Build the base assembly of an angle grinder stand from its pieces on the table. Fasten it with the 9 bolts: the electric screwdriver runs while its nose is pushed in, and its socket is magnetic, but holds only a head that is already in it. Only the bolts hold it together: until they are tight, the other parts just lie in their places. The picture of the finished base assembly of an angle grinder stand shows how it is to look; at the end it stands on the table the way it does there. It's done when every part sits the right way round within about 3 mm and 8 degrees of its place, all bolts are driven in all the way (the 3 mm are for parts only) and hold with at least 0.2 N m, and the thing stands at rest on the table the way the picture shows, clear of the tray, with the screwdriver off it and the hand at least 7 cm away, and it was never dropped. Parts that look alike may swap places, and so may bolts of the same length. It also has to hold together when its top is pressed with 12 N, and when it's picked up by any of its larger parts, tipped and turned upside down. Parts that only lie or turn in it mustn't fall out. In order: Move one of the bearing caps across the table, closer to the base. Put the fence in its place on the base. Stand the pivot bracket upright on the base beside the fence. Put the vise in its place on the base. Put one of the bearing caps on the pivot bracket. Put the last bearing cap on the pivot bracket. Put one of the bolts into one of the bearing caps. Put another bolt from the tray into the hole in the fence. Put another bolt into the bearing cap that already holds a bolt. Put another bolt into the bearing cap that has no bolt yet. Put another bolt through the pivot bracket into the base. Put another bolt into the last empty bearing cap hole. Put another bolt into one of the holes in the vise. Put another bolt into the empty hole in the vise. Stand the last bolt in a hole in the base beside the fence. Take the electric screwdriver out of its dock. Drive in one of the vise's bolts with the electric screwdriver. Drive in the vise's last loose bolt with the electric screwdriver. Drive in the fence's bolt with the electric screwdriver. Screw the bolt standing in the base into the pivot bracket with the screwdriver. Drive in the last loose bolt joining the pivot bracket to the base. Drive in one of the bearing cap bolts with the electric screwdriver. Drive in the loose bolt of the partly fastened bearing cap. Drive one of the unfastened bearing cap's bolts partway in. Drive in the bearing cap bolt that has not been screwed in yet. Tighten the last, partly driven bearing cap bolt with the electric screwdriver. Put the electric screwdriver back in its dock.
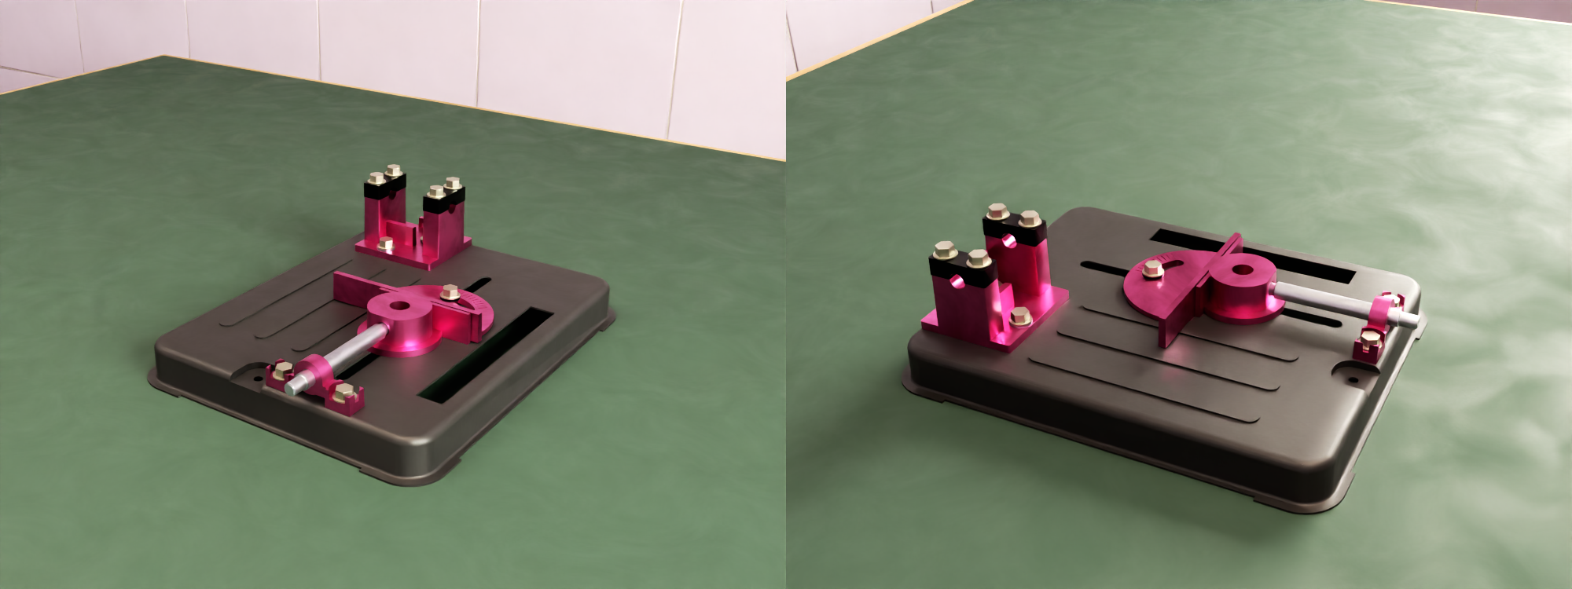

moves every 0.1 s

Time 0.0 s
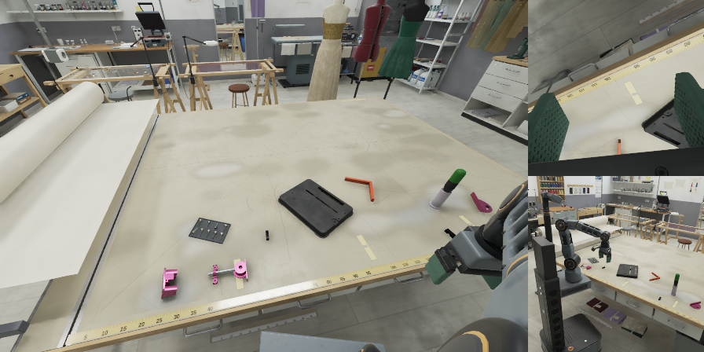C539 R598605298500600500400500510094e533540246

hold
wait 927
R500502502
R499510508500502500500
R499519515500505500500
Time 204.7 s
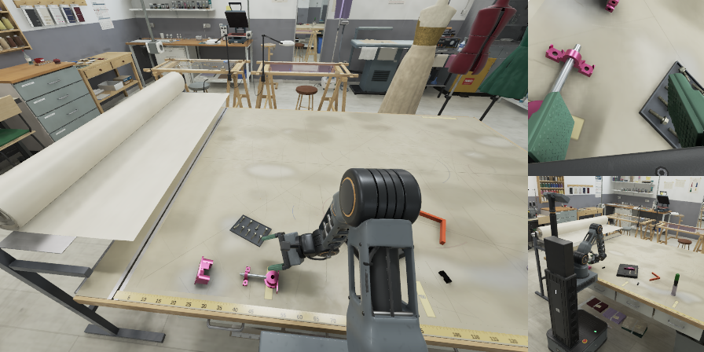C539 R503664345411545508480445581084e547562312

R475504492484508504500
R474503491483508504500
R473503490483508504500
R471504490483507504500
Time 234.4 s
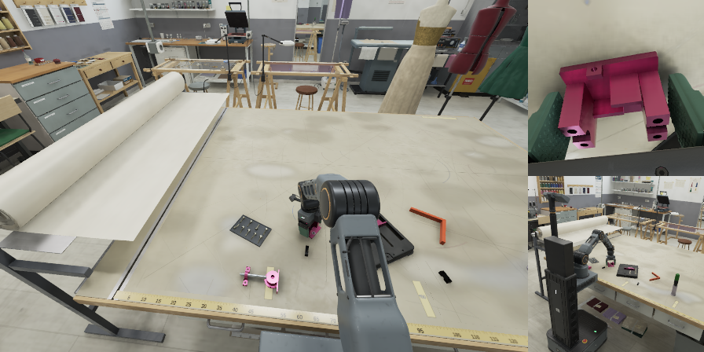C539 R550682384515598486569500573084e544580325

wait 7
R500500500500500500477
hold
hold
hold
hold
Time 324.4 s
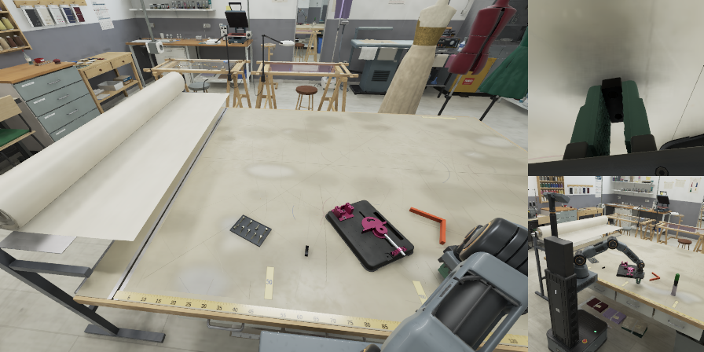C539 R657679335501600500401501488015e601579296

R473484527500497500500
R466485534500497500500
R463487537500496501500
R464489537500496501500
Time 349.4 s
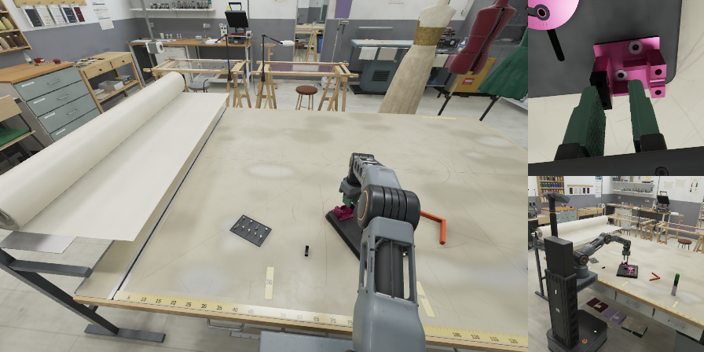C539 R589660399506600495409503459024e564583324

R474489482490489489500
R473489482490489488500
R473489481490489488500
R472489481490489489500
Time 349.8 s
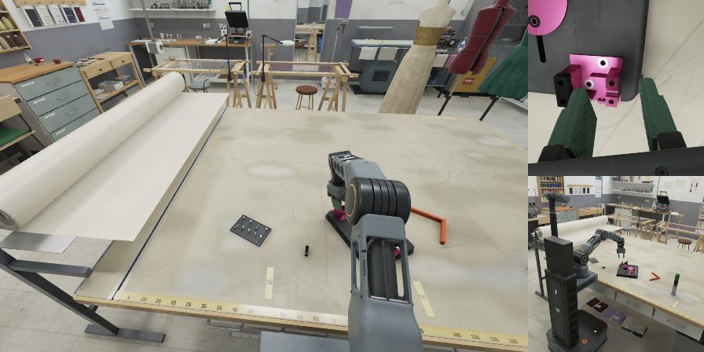C539 R579656392522596485417510446041e554575322

R472491480490489489500
R473494481490490488500
R472499481489489488500
R472502481489489488500
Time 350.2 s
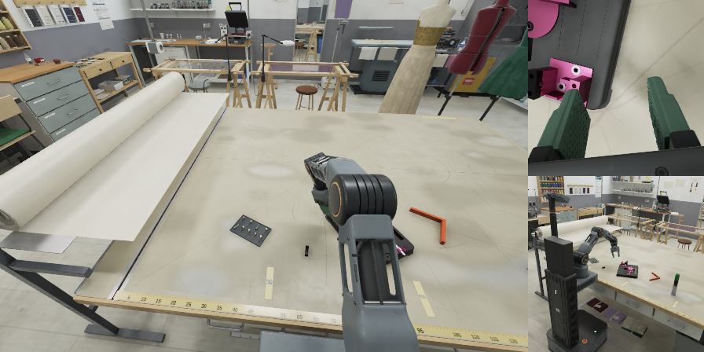C539 R566653383543587476430515430053e545571320

R473505480490489488500
R472507480490490488500
R471511480490489489500
R471514481489489489500
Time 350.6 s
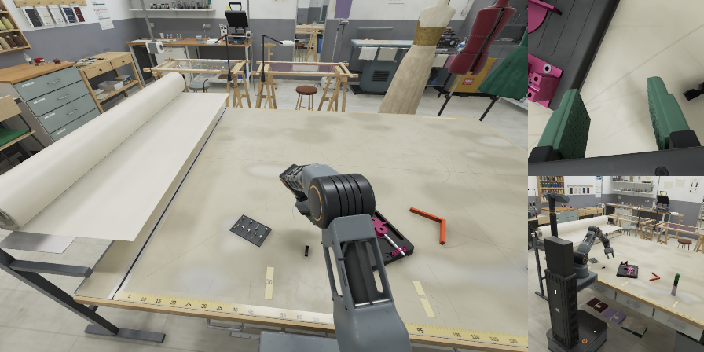C539 R556655376559576472443515419053e535572319

R472517482489489488500
R472520483490490488500
R472523483490489489500
R473523482490489489500
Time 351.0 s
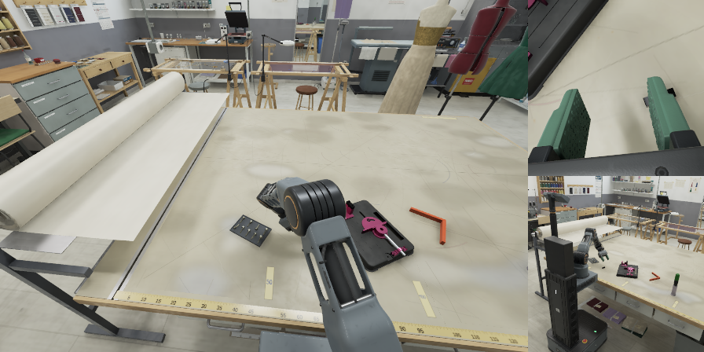C539 R542664368577558473461509408053e523578321

R475523482490490489500
R477523483491490489500
R488519487493492492500
R500515490496495495500
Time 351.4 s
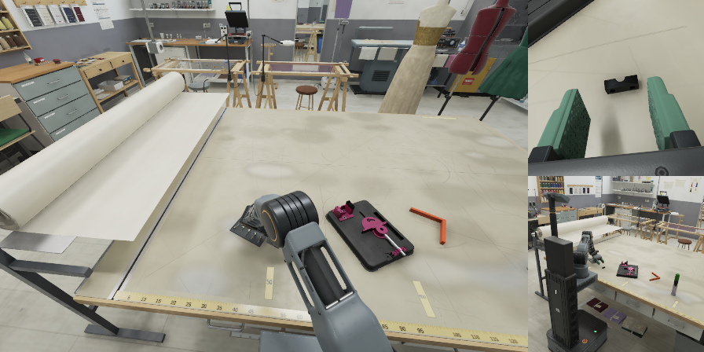C539 R533673361588543478475502403053e514587321

R505509495498498498500
hold
hold
R500500500
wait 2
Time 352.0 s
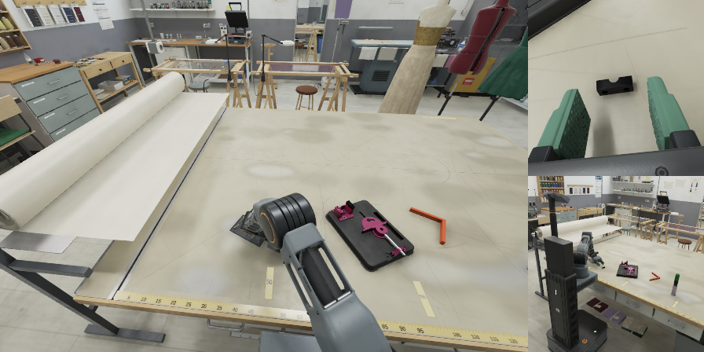C539 R534675359589541479477500403053e513589322

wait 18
R506502500
R514505500500500499500
R519507499
R518508497
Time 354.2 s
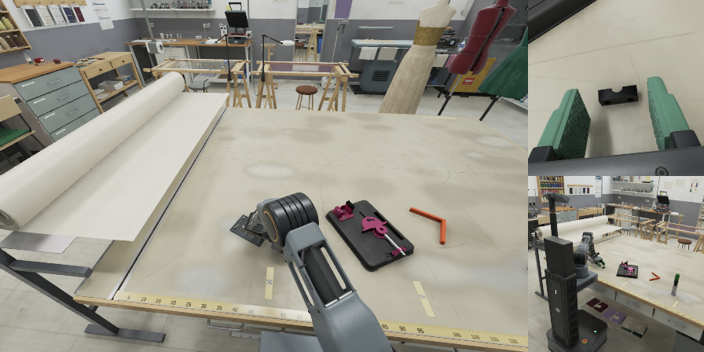C539 R539677359589540479477500403053e515589323

R514506497
R510504497
R506502499
hold
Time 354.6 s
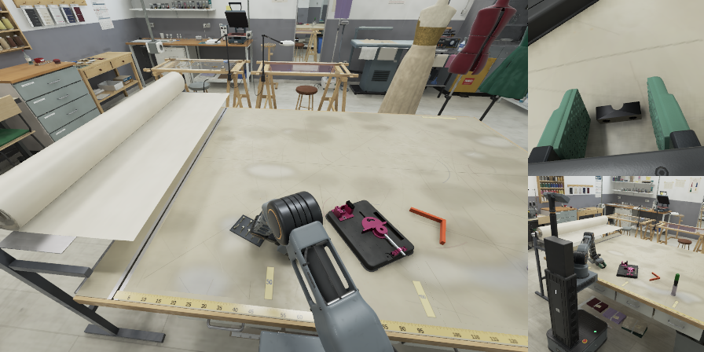C539 R544679358589540479477500403053e517589324

hold
hold
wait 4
R500500500499501500477
hold
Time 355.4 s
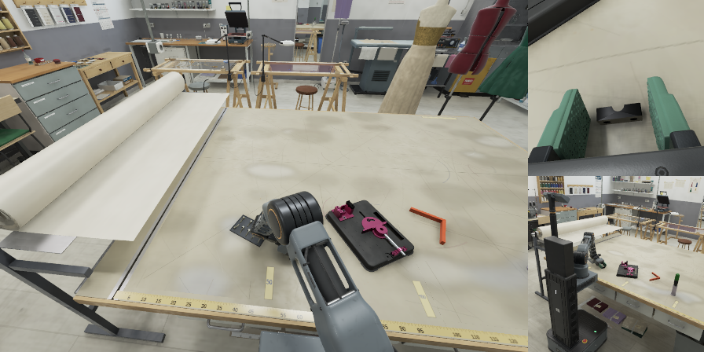C539 R544679358589540478477500403053e517590324

R500500500500500500500
hold
R500500500
hold
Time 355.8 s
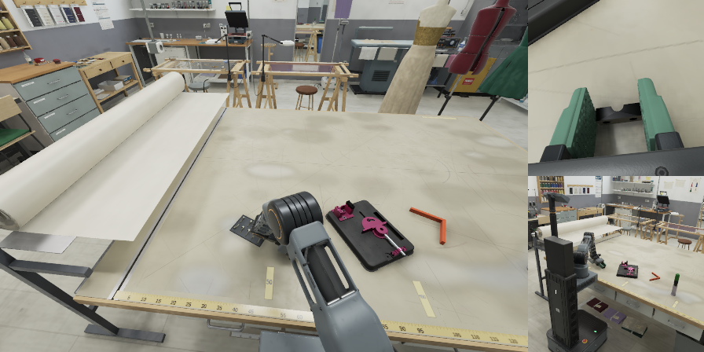C539 R544679358589540478477500403038e517590324

hold
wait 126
R500496500
R501489500
R504483504500499503500
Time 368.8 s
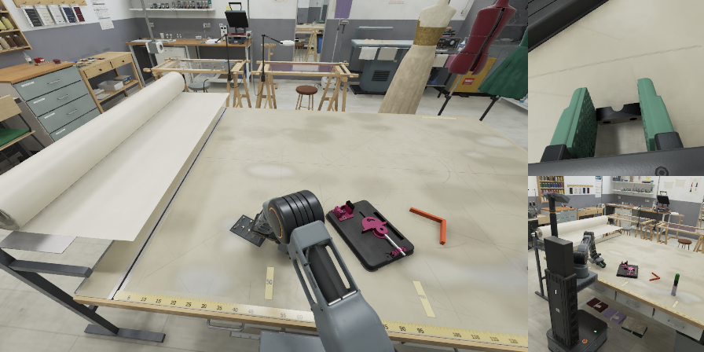C539 R544676358589540479477500403038e518588323

R509482509499497509500
R514482513499496514500
R517484515499495517500
R517486516499495519500
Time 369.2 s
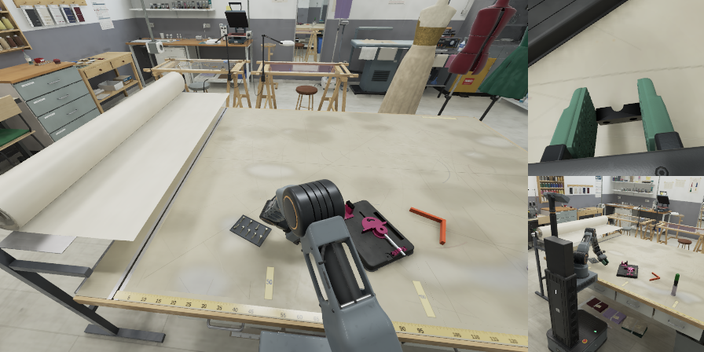C539 R550669364580558483483494402038e524577320

R516488517499495519500
R516489517499494519500
R516490516499494518500
R516491516498494518500
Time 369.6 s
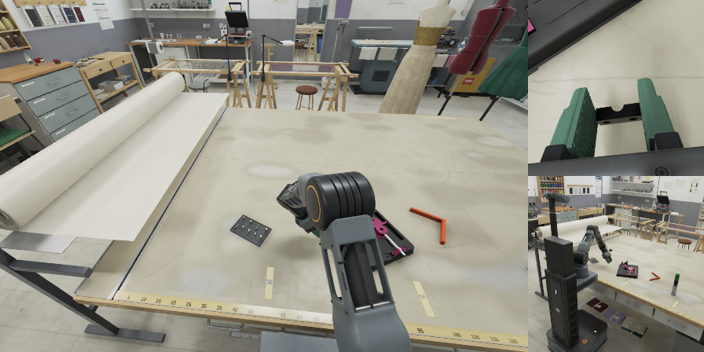C539 R557665371563577488494489401038e534569317

R516492517498495519500
R517492518499495519500
R517493517499495519500
R516495516499494518500
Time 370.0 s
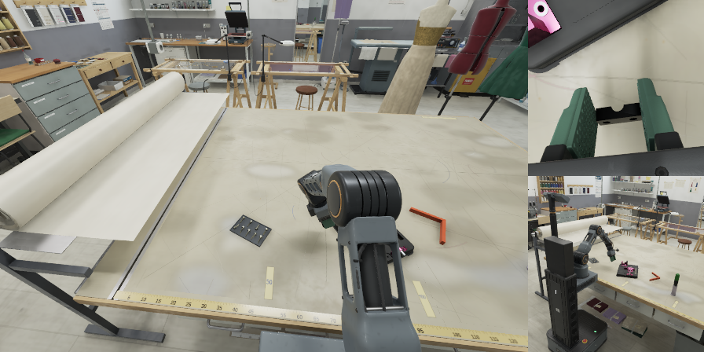C539 R563662377544589490503487401038e543566315

R516496516499494519500
R516497516499494519500
R516498516499495519500
R515499516499495518500
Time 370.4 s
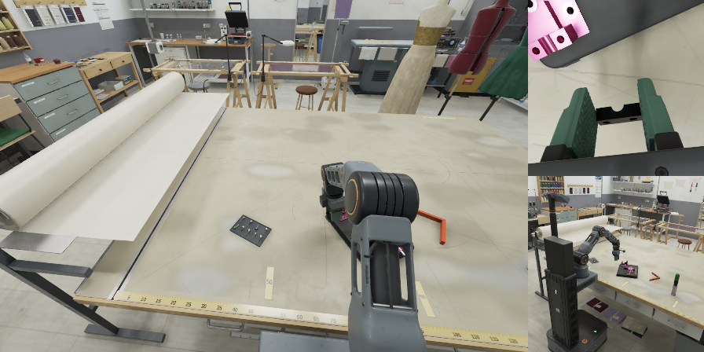C539 R570661385515598491515488402038e552568316

R515500516499494518500
R516501516499494519500
R516501515498494519500
R515501515498495519500
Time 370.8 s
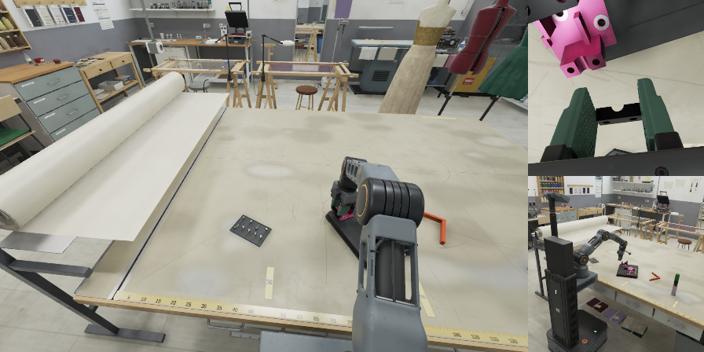C539 R576661391489599489527492404038e561576321

R515502515499495519500
R514503515499495518500
R513504514499495516500
R510507510499496512500
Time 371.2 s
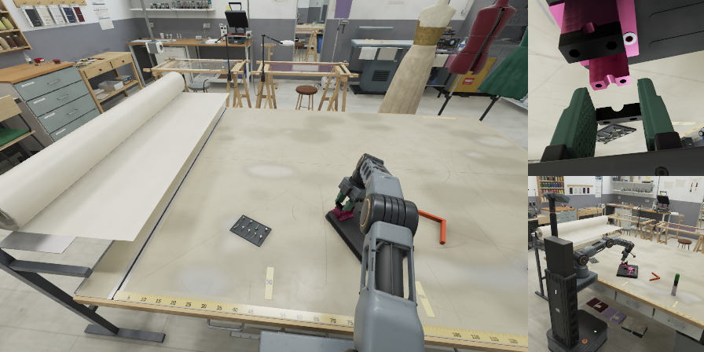C539 R581662397469594486534497406038e570593326

R507512505500498508500
R503511501
R501506500500500501500
hold
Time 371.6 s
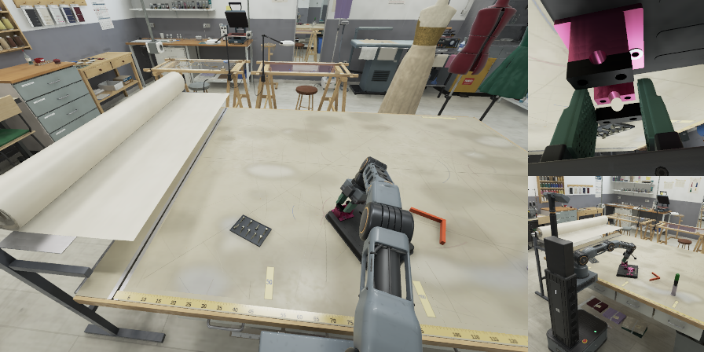C539 R583665398462591485536500407038e573602328

hold
hold
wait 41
R500502501
R499505501
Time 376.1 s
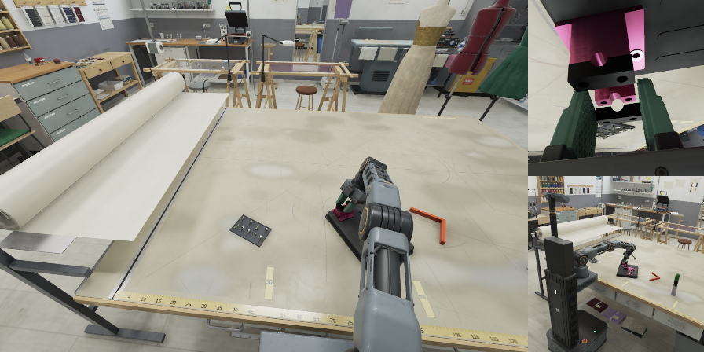C539 R583666398462591485536500407038e573603328

R499506501499500501500
R499503501
R500502501
hold
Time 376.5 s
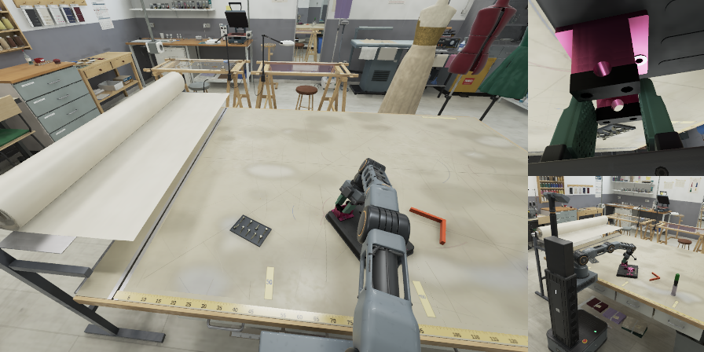C539 R583668398461591484536499407038e573606328

R500500500
hold
hold
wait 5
R501499499
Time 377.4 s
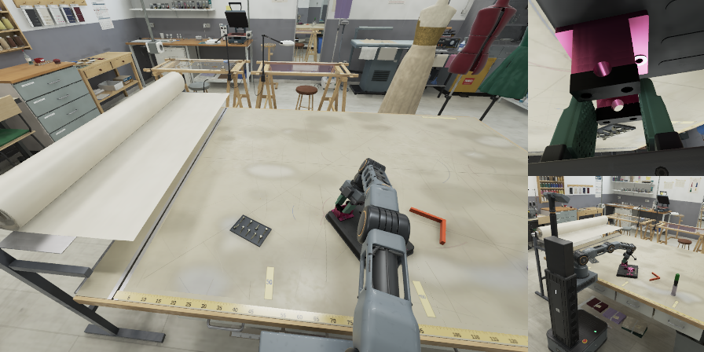C539 R583668398461591484536499407038e573606328

hold
hold
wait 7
R500501501
R500502501
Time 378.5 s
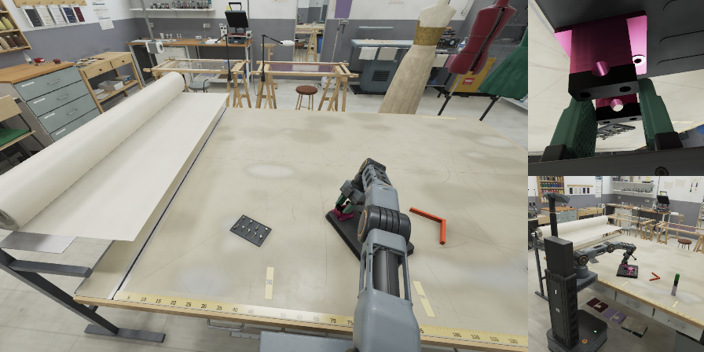C539 R583667398461591484536499407038e573606328

hold
R500501500
hold
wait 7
R500501499
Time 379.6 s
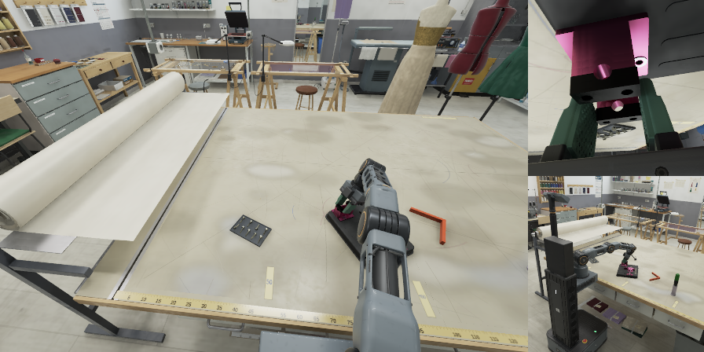C539 R583668398461591485536499407038e573607328

hold
R499501499
hold
hold
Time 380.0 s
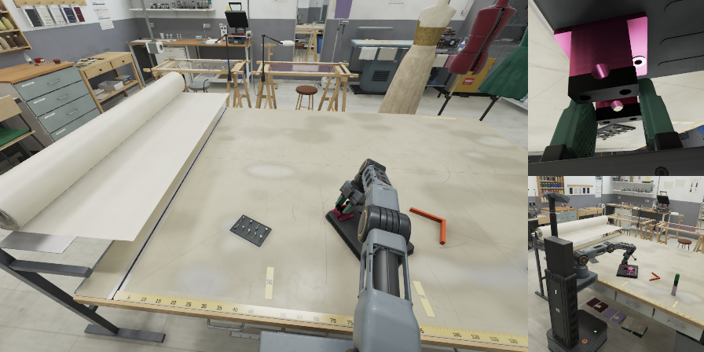C539 R583668398461591485536499407038e573606328

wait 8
R500501500500500500515
R500501500500500500510
hold
hold
R500498500
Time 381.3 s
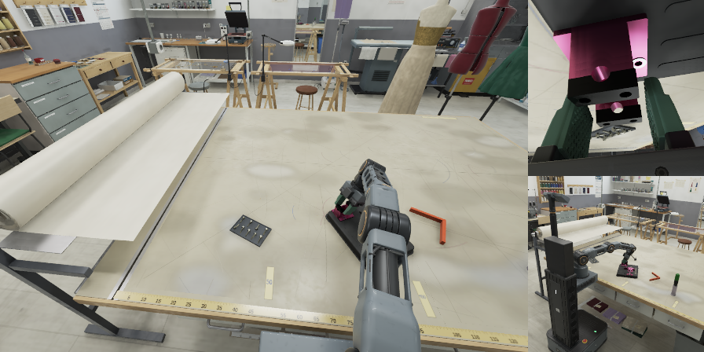C539 R583668398461591485536499407048e573606328

R500494500
R499490500
R499486500
R500486500
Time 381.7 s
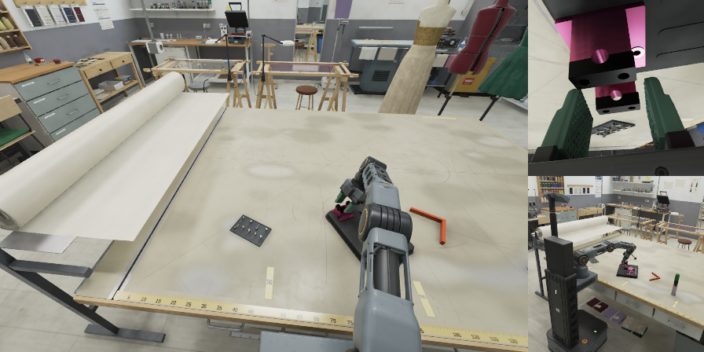C539 R583665398461591485536499407048e573604328

R500490500
hold
hold
hold
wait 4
